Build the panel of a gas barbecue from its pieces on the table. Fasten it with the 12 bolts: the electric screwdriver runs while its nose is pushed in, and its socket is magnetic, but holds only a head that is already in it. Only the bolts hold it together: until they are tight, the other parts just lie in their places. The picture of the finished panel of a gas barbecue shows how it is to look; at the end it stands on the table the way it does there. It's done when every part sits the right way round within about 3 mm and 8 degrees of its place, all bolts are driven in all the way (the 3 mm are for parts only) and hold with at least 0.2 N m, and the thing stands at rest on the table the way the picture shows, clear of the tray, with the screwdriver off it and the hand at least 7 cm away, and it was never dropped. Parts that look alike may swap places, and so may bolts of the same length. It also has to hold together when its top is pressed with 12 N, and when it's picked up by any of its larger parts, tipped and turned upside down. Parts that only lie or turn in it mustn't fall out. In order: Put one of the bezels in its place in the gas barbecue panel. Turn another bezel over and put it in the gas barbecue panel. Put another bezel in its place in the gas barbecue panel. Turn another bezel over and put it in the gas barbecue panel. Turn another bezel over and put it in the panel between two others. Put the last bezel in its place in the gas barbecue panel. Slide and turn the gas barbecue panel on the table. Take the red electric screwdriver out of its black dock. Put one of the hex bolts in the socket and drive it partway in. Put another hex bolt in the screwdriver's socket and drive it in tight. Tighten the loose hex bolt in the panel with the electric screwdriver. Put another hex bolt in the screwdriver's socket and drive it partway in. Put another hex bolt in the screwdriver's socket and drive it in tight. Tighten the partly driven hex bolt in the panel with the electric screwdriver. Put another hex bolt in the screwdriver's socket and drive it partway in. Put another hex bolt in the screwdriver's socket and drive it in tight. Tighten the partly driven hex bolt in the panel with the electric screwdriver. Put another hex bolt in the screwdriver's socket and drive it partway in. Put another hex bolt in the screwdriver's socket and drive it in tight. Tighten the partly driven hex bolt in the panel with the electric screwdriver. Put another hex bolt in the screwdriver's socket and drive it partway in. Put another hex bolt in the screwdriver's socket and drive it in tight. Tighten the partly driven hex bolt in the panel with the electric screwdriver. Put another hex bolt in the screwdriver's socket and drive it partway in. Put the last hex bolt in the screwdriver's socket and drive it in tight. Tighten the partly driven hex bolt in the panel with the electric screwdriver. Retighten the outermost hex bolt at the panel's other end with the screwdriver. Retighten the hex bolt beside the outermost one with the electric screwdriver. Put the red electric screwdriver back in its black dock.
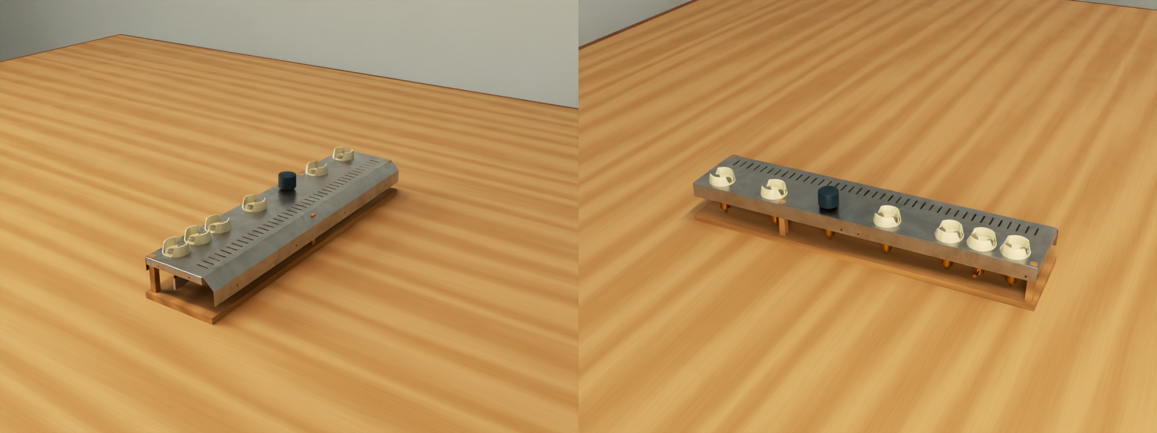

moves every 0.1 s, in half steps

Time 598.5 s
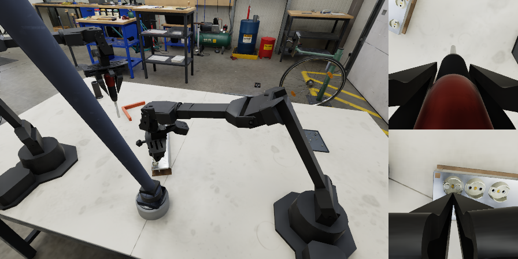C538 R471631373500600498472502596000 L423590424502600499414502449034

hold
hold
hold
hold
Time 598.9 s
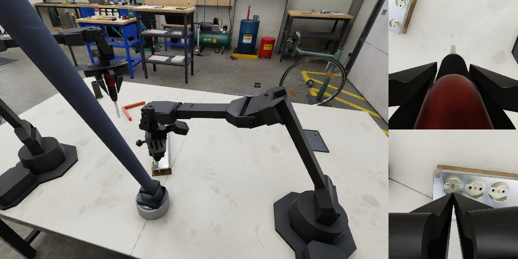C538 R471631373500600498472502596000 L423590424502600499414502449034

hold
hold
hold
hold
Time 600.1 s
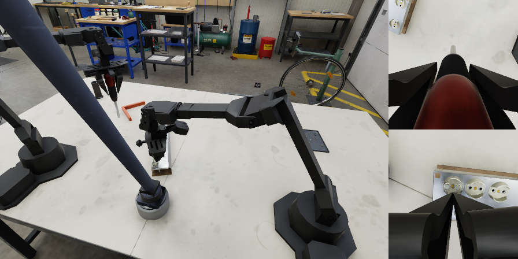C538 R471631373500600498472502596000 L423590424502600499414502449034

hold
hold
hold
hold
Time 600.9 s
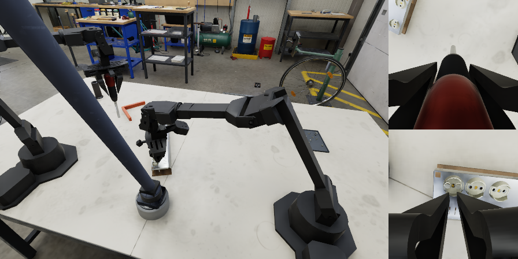C538 R471631373501600497472503596008 L423590423502600499414502449034

R490446507501500514500 L542490460502512496500
R492436513496500522500 L557490442501514494500
R495428521491500531500 L569490428501518494500
R499424533486502542500 L578492417501522494500
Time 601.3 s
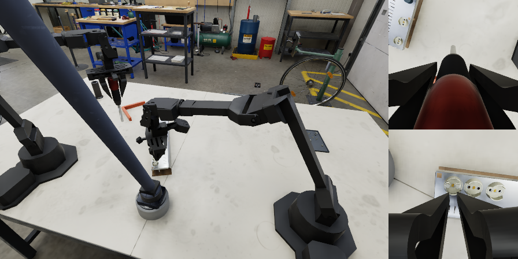C538 R470628374495600494471504596008 L430591415502600498411501455034

R500426542480504554500 L586494407500524493500
R499434550481508566500 L589494401501524492500
R498442556480514576500 L591492400501524492500
R498456558486522577500 L591490400500524493500
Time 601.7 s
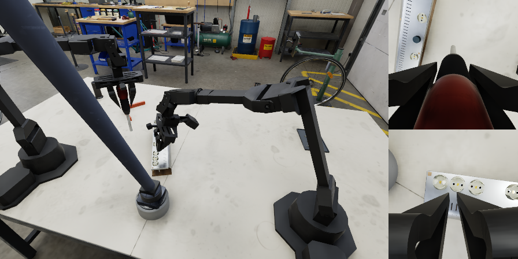C538 R471623380467593483471507595008 L442592400503600498406502467034

R496472557491528573500 L588488400500524493500
R497486551496532562500 L586488401498524494500
R499498543500530552500 L584488400498524494500
R500512534501526536500 L578492407498522494500
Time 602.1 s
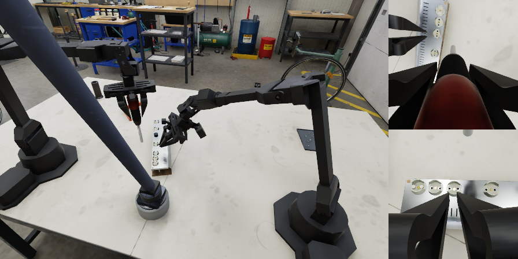C538 R472625388436576485482503598008 L455592384503600497402503480034

R498528524500520520500 L571498414498520494500
R499532516 L562504428498516494500
R497532507 L551508441498514494500
R498522504 L540510459
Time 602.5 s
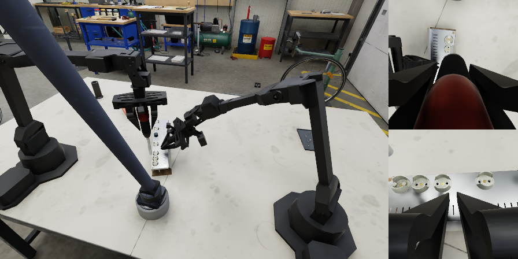C538 R472630391430570490489502599008 L464594373503600496401503489034

L529510475
R500504503500502503500 L518508487498502494500
L509508496
L503506498
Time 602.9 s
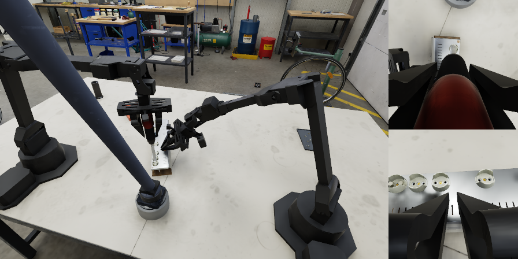C538 R471632391429569491490503599008 L468598369504600495400504492034

L500502500499500498500
hold
hold
hold
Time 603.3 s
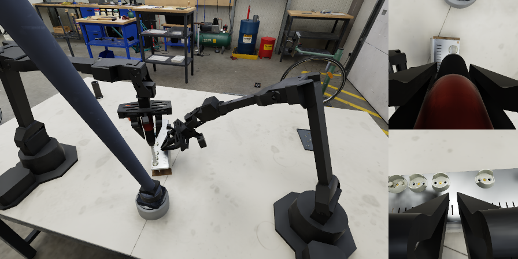C538 R471632391428569491490503599008 L467600369504600495400503492034

hold
hold
hold
hold
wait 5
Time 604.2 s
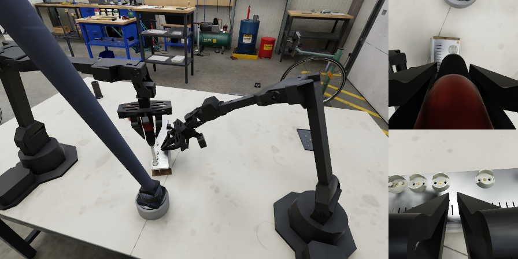C538 R471632391428569491490503599008 L467600369504600495400503492034

hold
hold
hold
hold
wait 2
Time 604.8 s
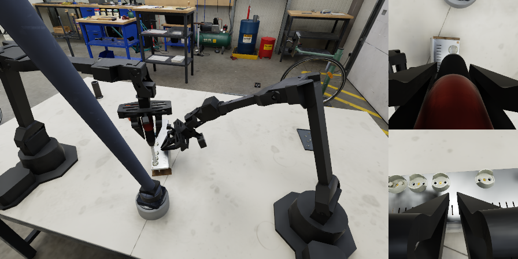C538 R471632391428569491490503599008 L467600369504600495400503492034

hold
hold
hold
hold
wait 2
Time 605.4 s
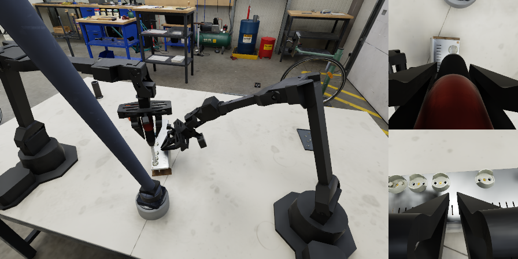C538 R471632391428569491490503599008 L467600369503600495400503492034

hold
hold
hold
hold
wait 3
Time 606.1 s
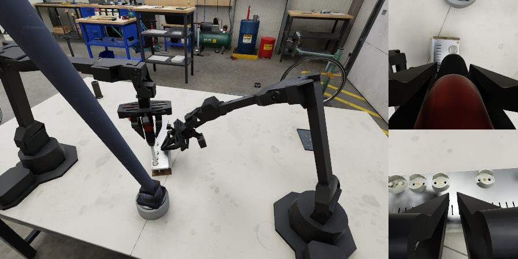C538 R471632391428569491490503599008 L467600369503600495400503492034

hold
hold
hold
hold
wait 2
